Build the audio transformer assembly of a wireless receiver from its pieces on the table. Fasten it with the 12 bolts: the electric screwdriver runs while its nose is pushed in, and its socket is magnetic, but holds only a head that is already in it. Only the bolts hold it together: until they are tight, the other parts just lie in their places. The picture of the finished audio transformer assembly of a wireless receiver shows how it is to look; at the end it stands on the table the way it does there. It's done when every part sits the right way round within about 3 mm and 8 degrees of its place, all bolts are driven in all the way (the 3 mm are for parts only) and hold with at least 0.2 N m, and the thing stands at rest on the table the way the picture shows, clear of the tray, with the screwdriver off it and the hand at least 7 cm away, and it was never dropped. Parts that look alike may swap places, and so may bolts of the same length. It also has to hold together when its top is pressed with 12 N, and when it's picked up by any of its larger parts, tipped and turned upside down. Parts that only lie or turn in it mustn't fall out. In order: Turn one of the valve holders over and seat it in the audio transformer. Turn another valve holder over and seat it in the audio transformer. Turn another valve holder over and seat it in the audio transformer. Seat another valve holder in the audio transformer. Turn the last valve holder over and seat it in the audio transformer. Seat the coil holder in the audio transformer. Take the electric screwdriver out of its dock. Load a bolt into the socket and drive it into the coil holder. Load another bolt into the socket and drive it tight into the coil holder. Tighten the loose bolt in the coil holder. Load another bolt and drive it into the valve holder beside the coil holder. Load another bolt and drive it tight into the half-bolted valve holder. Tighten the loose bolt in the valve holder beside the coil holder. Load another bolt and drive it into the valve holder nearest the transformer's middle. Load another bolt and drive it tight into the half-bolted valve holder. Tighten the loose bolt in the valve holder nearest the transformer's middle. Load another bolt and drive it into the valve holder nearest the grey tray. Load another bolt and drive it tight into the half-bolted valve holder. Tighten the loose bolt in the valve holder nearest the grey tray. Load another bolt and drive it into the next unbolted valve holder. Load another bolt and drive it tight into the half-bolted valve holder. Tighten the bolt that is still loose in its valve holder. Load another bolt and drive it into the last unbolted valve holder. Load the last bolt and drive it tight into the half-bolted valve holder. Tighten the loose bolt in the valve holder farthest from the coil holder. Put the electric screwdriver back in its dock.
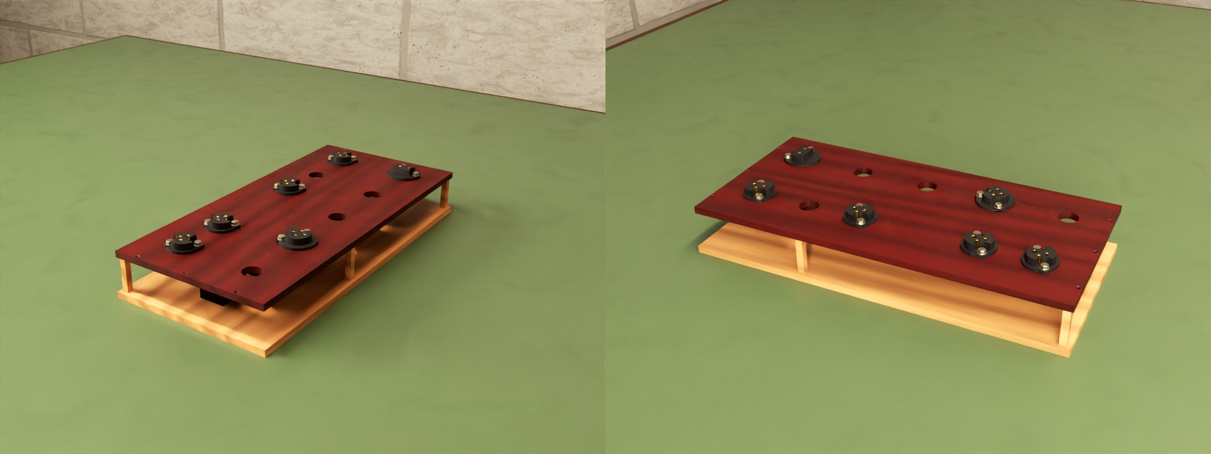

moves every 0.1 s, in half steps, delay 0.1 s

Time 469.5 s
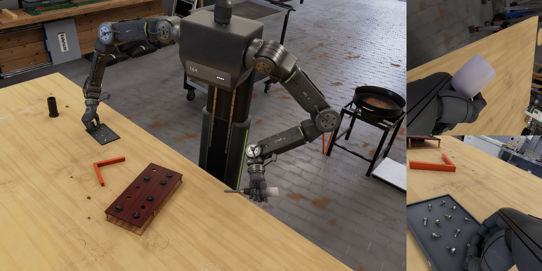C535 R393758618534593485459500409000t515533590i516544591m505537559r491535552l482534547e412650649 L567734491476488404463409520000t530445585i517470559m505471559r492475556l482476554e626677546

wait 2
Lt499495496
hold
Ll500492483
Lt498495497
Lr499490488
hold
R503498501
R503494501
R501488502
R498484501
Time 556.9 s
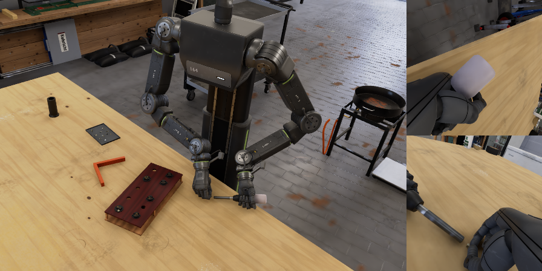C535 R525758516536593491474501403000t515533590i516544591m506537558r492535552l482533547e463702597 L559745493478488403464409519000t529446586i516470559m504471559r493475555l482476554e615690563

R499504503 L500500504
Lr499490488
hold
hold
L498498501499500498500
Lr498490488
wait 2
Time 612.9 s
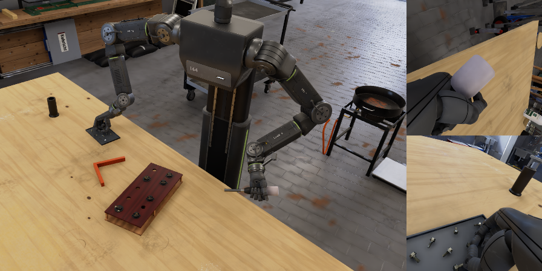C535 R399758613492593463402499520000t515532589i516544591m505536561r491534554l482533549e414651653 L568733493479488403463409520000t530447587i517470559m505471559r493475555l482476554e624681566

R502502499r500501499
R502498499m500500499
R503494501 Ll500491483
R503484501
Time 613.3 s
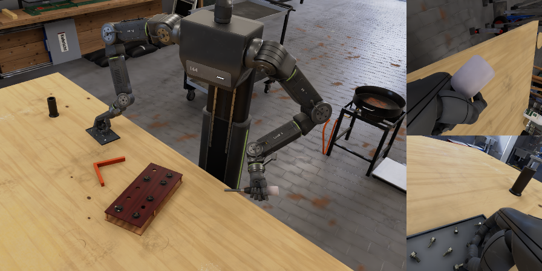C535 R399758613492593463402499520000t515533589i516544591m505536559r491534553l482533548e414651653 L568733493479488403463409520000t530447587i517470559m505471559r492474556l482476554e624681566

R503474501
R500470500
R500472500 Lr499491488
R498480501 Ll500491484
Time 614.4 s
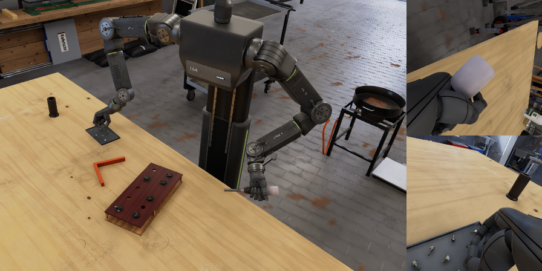C535 R399752613492593463402500520000t515532590i516544591m505537559r491534553l483533548e412646653 L568733493479488403463409520000t530447587i517470559m505471559r492475555l482476553e624681566

hold
hold
Ll501491484
hold
hold
hold
hold
Lm500491490
Ll500491485
hold
hold
Lr499490489
Ll499491485
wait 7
R504498495496498497500t500502500r500500499l500500499 L500500500
R511496490494494496500 L497504499
R523494479488490490500 L495508498
R541492466482484487500 L492512497m499492490
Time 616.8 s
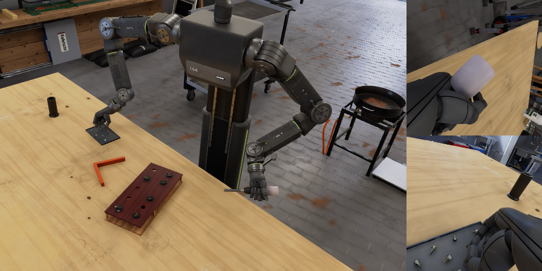C535 R400752613493592462402501519000t515533590i516544591m505537559r491534552l482533547e412645653 L568734493479488403463409520000t530447587i517470559m505471559r493475556l482476554e623681566

R552488453475478481500 L490516498
R559486445469474480500m500500499 L488518499
R563486443468472478500 L488520499
R566486441468472476500 L488520499
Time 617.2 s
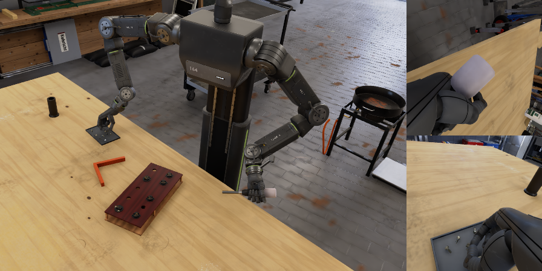C535 R408750605506587450401511508000t515533590i516544591m505537558r491534552l482533547e412644653 L566736492479487403463409520000t530447587i517470559m504471559r493475556l482476554e621683566

R568486440469470475500 L487520502
R571488441470468477500 L487520502
R575490441472466476500 L487516502
R578494442475466477500 L489512501r499491488
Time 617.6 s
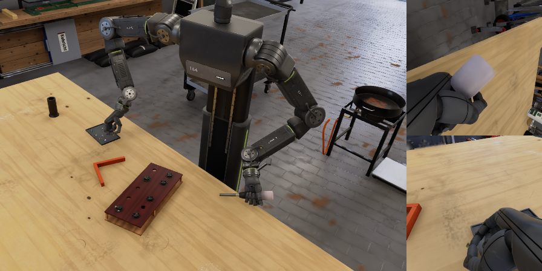C535 R420748595526575439404524488000t515533590i516544591m505537558r491534552l482533547e413645653 L564740492479487403463409520000t530447587i517470559m504471559r493475556l482476554e618686566

R580498441476464476500 L493508499
R581500443477464478500 L496506500
R583498442479462477500 L496504502
R585496443480460479500 L496504502
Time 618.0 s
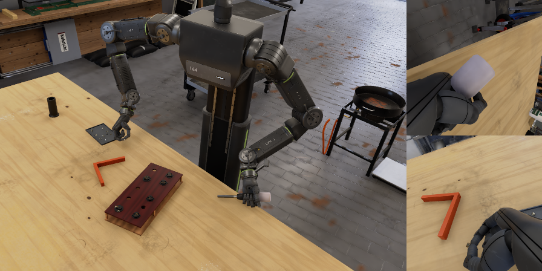C535 R434747585548561437412533465000t515533590i516544591m505537558r491534552l482533547e414650653 L562742492479488403463409520000t530447587i517470559m504471559r493475555l482476554e617688566

R588492444481458481500 L496502502502500499500m500491490
R589488445485458483500 L496502502
R591486444487456484500 L496502502
R592484444488454486500t500501499
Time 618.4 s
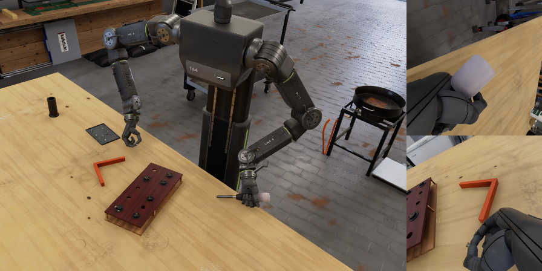C535 R449745575568547444427537442000t515533590i516544591m505537558r491534552l482533547e416657651 L562742493479488403463409520000t530447587i517470559m504471559r493475555l482476554e616688567

R592484444490454489500 L498502501
R591482444492454493500 L498504501
R592478446494452496500 L496504502
R592474448494452501500 L496502502
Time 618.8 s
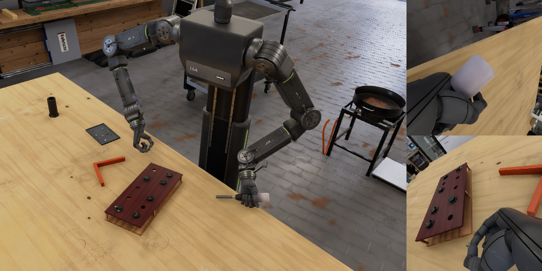C535 R465743567584539462448538424000t515534589i516544591m505537558r491534552l482533547e416664645 L561743493479488403463409519000t530447587i517470559m505471559r493475555l482476554e615689567

R595470449496452506500 L496500502
R598468445497454513500 L496500502
R599468443498456517500i500499500 L496502502
R600472440498458523500
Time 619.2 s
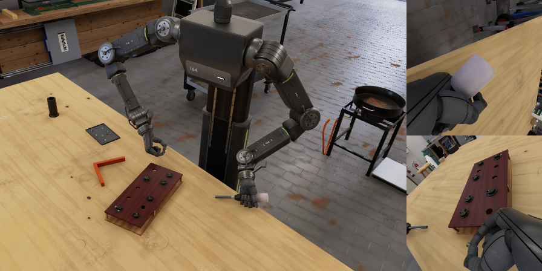C535 R481738558590540485469535411000t515534589i516544591m505537558r491534552l482533547e414668634 L560743493479488403463409519000t530447587i517470559m505471559r493475555l482476554e615689567

R597480439499462528500 L498502501
R595488435499466532500 L498502501
R587496433497474538500i500498499 L496502502
R582502428494480541500e564570418 L496502502
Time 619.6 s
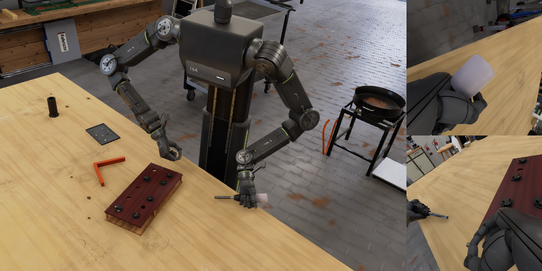C535 R497735548585553505486531406000t515534589i516543591m505536558r491534552l482533547e418678622 L560744493478488403463409519000t530447587i517470559m505471559r493475555l482476554e614690567

R577512427492488545500t500501500
R572520425490494546500 L498500501
R569530424487500545500 L500500500
R565542429484506544500 L499502503
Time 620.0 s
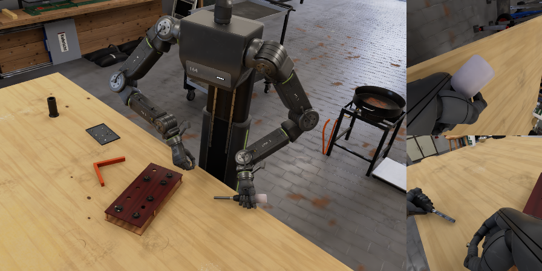C535 R508737538571570510489525404000t515534589i516543591m505536558r491534552l482533547e430690608 L559744493479488403463409519000t530447587i517470559m505471559r493475555l482476554e613690567

R561554430481512541500e609548451
R553562432478514540500 Lm500492490
R546562440480514535500 L497500504
R535558455485512528500 L497500504
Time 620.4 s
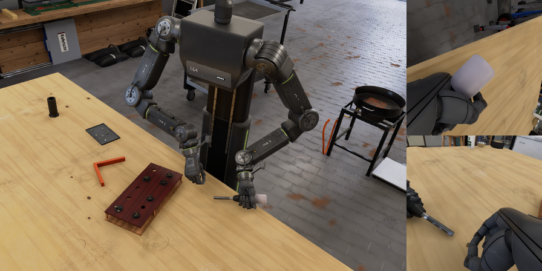C535 R518745525551586501481513403000t515534590i516543591m505536558r491534552l482533547e448698598 L559745493479488403463409519000t530447587i517470559m505471559r493475555l482476554e613690567

R525548474489508519500 L497500504l500491486
R515538490 L497500504
R507528501
R502522504 L496500505
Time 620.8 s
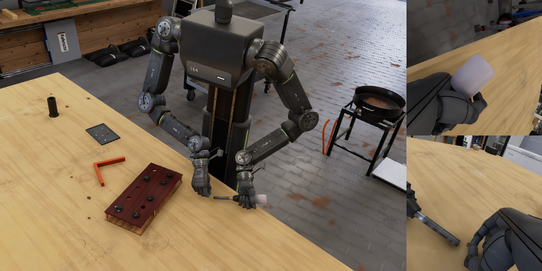C535 R524755516537592492474502404000t515534590i516543591m505536558r491534552l482533547e460701595 L559745493479488403464409519000t530447587i517470559m505471559r493475555l482475554e613690567

R499516503
R499510503
L499500503
hold
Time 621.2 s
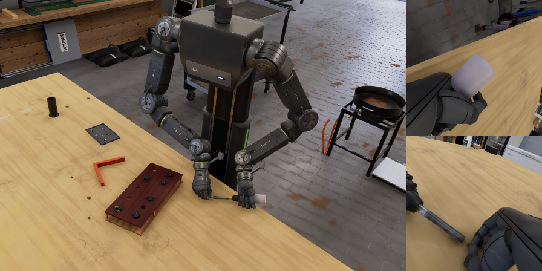C535 R525758516536593491473501404000t515534590i516543591m505536558r491534552l482533547e462702595 L559745493479489403464409519000t530447587i517470559m505471559r493475555l482475554e613691567

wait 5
Ll499492486
hold
hold
Lr498490489
hold
hold
hold
hold
Ll500491485
Lr499490489
hold
hold
Rt500503499i500497499r500500499
Rm500501499r500501498l500501499 L496498502
Rm500500498l500501498 L495498503
Rm500500498r500501498 L491498505r499491488
Rm500500498l500501498 L488500504
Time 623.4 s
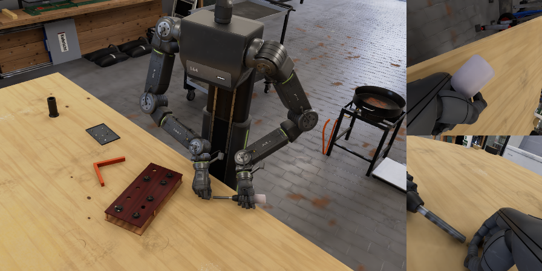C535 R525758516536593490473500404000t515534590i516543591m506537556r491535550l482534545e462702596 L558745493479489403464409519000t530447587i517470559m505471559r492474556l482475554e613691567

Ri501497498 L488500504
Rr500500499 L491502505
L491502505
L489500505
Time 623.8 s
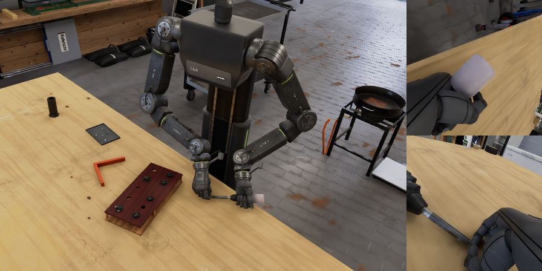C535 R525758516536593490473500404000t515534590i517543591m506537555r492535549l482535544e462702596 L557745494479489403464409519000t530447587i517470559m505471559r493475556l482475554e612691567

L488500506
L488498506
L488500506
R501504502i500497499
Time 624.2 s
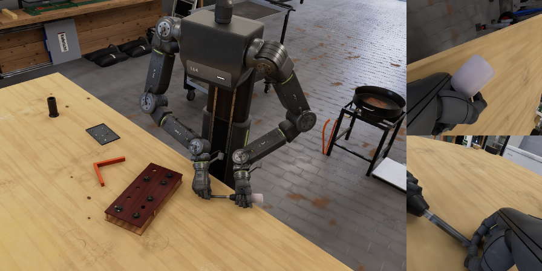C535 R524758517536593490473500404000t515534589i517543591m505537555r492535548l482535544e462702596 L556745494478489403464409519000t530447587i517470559m505471559r493475556l482475554e611692568

hold
Rt501504499
hold
L498498501
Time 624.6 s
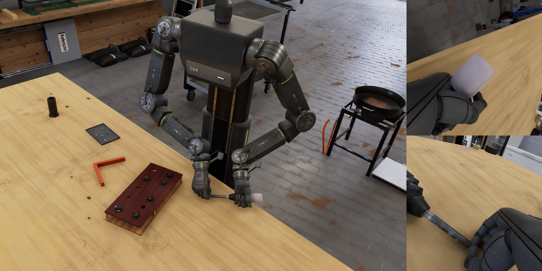C535 R524758517536593490473500404000t514533590i516543591m506537555r492535548l482535544e462702596 L555745495478489403464409519000t530447587i517470559m505471559r493475556l482475554e611692568

L503496501
Rt500502499i500498499 L508494498
Rt500501500i500499500 L512492496
Rt500499500i500501500 L516490496
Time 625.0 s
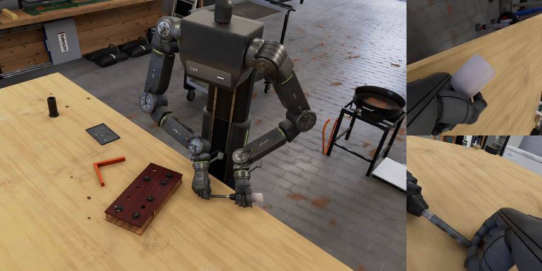C535 R524758517536593490473500404000t514533590i516543591m506537555r492535548l482535544e462702596 L556745495478489403464409519000t530447587i517470559m505471559r493475556l482475554e611691568

Rt500498500i500502500 L518488495
L518490495
L513494498
Rt500498501 L508496498m499492489
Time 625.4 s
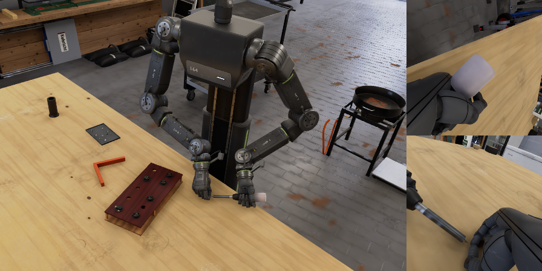C535 R525759516536593490473501404000t514533589i516544590m506537555r492535548l482535544e462702596 L559743494478488403463409519000t530447587i517470559m505471559r492475556l482475554e613690567

Rt500497502
Ri499502501
hold
Rt500497502
Rt500496502
Ri499502501
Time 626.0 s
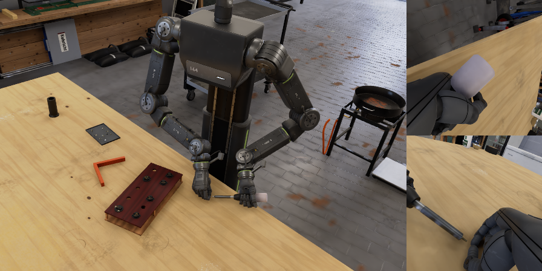C535 R525759516536593490473501404000t515532589i516545590m506537555r492535548l482535544e462702595 L560743493479488403463409519000t530447587i517470559m504471559r492475555l482475554e614690567

Ri500502501
hold
Ll499492485
Rt500497502i500502501 Li501491487
Lm500491490
Ri499502502
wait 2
Rt499497502
Ri500501501 Li501491488l500491485
hold
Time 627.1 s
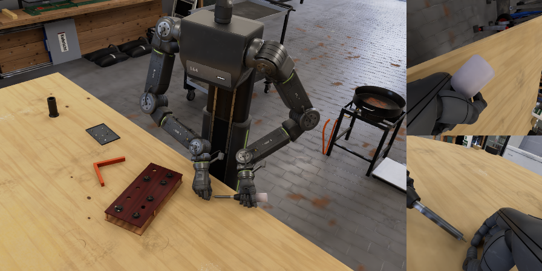C535 R525758516536593490473500404000t515530590i516546591m506537555r492535548l482535544e462702595 L560743493479488403463409519000t530447587i517470559m504471559r492475555l482475553e614690567

hold
hold
Rt499498502
hold
Ri500500501 Ll500491485
hold
Rt498498501
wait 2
Ri499500500
L499496503
R498500505 L501492502
R496496505 L503482501m500492490
R493488504 L502470499499502498500
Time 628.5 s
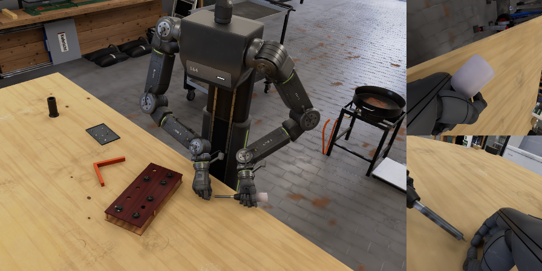C535 R525758516536593490473500404000t514530590i516545591m506537555r492535548l482535544e462702595 L560743493479488403463409519000t530447587i516470559m504471559r492475555l482475554e614689567

R487480500498500501500t499496501i500502500 L487458496495506496500
R473474496497498504500t501498500i500504500m500500502r500500502l500500501e470492495 L462446492488512490500
R458472492496496506500t501501500 L438436489483518484500
R443470486496496506500i499503500m500500505r500498503l501498503 L416428485477524481500l500492484
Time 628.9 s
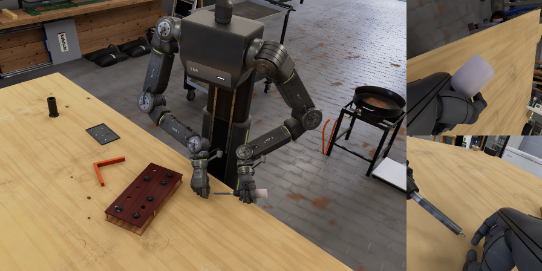C535 R522755516535593490474499403003t514527591i516548592m506537556r492535549l482535544e460701596 L557736492474485405461411524000t530447587i516470559m505471559r492475555l482475554e616688566

R435470484495496507500t501501500m500500505r500498503l500499502 L402424485474528480500
R432468481496496509500m500500505r500498503 L398422485473528478500r499490489
R429470480494496510500r500500502l500500501 L394422487473528478500
R428470478494496510500r500500502l500500502 L391424484472530476500
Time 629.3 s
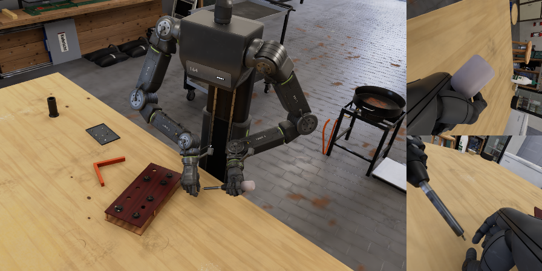C535 R511750513531594488476496403002t515529591i515550592m506537561r492533553l482534547e452699595 L540723489458476413455421543000t530447587i516470559m505471559r493475555l482475553e612692563

R426470479494496510500e445472490 L389426485473530478500
R430468482496494509500r500501502l500499503 L389428485473530478500
R431468484496494509500 L392430486473530478500
R431468484497496511500 L393434488472530476500
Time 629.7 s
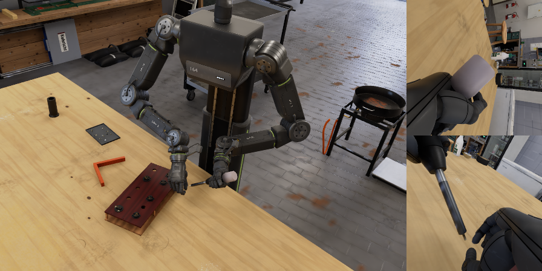C535 R499745509526596486479492403002t515528591i515550592m506537562r492534555l482533549e443695594 L521711487441470425455436562000t530447587i516470559m505471559r493475556l482475553e604696556

R432468481495496512500 L393440488470530477500
R433468478494496510500 L390454487470532477500
R433470478494494510500 L386468484472532476500
R432474481496494509500 L382482484471532474500
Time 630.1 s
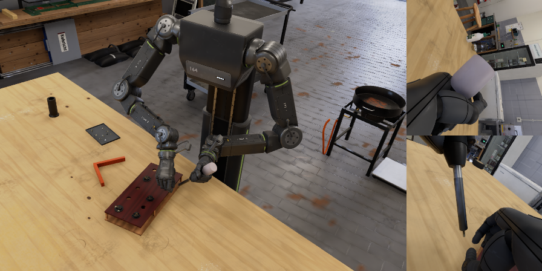C535 R488741506521596484482488402002t515528591i515550592m506537562r492534556l482533550e435690593 L504702485427468440458452577000t530447587i516470559m505471559r493475556l482475553e595699548

R432480481496496509500 L379492483471532474500i502491488
R431488479495496512500 L381496483471532474500
R430492478495496512500 L384498481473532473500
R429492476495494512500e469468491 L384500481473532473500
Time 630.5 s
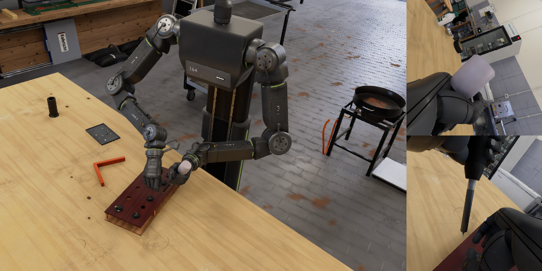C535 R475737502515597482486484402002t515528591i515550592m506537562r492534556l482533550e429685593 L481700482412470462469474591000t530447587i517470559m505471559r493475556l482475553e583701539

R427494477494496510500 L384500481473532473500
R426494478494496510500 L385500482473532473500
R424496478494496510500 L389498485473530473500
R424496478495494512500 L392498486473528473500
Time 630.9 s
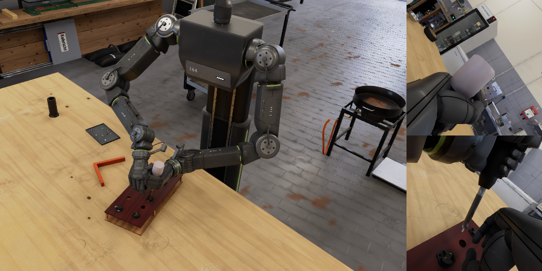C535 R462737497510597479490480402002t515528591i515550592m506537562r492534556l482533550e424680592 L461700479404479483484493598000t530447587i517470559m505471559r493475556l482475553e570699529

R424494478495494512500 L405500486476526476500i501490488l499492485
R424494478495496512500 L426506486481520481500
R426494479494496510500 L452516489488514486500
R429496480494496510500 L477524494r499491488
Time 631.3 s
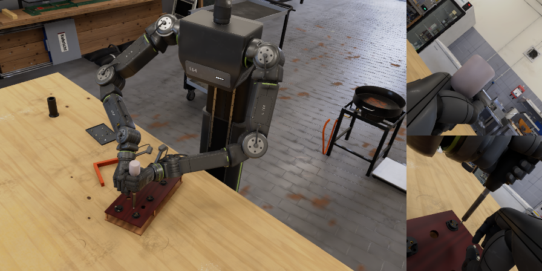C535 R449736493505597477495477403002t515528591i515550592m506537562r492534556l482533550e420676592 L445701478401489499498509600000t530447587i517470559m505471559r493475556l482476553e558694521

R438498485496496509500 L493526499l500491485
R453496488497496508500 L501520502
R470498493498498505500 L503514501
L503506501
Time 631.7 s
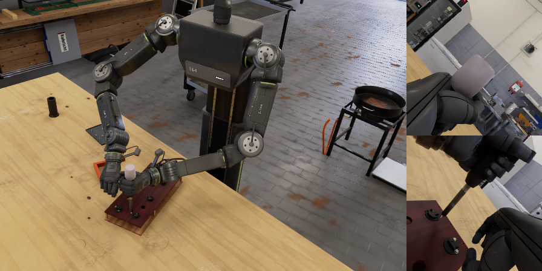C535 R439736490500597475498475403002t515528591i515550592m506537562r492534556l482533550e418672591 L443705477400491501500510600000t530447587i517470559m505471559r493475555l482476553e554692519

L503502501498500496500
Li501490489m500491490
hold
Ll500491485
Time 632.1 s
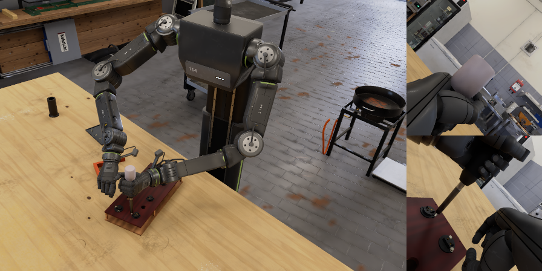C535 R437736490500597474498474403002t515528591i515550592m506537562r492534556l482533550e417672591 L443706477400492501500510599000t530447587i517470559m505471559r493475555l482475553e554692519

hold
hold
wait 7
Li501491488
hold
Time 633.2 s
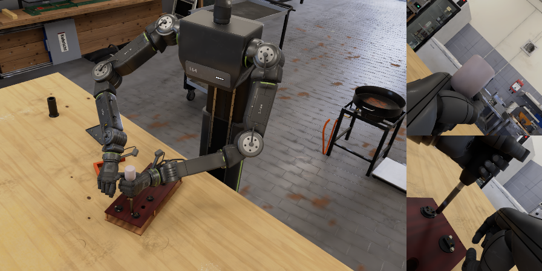C535 R437736490500597474498474403002t515528591i515550592m506537562r492534556l482533550e417672591 L443706477400492501500510599000t530447587i517470559m505471559r493475555l482475553e554692519

hold
hold
Lr498490489
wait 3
L503498501
L506502499
L508504498m499491490
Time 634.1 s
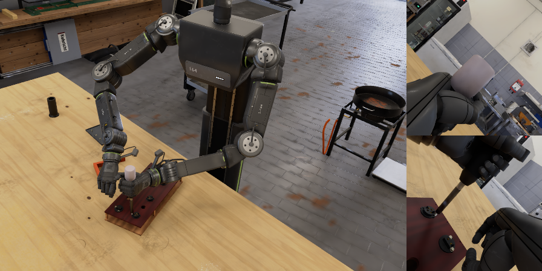C535 R437736490500597474498474403002t515528591i515550592m506537562r492534556l482533550e417672591 L443706477400492501500510599000t530447587i517470559m505471559r492475556l482475553e554692519

Lr499490489
L504502500
hold
L503500501
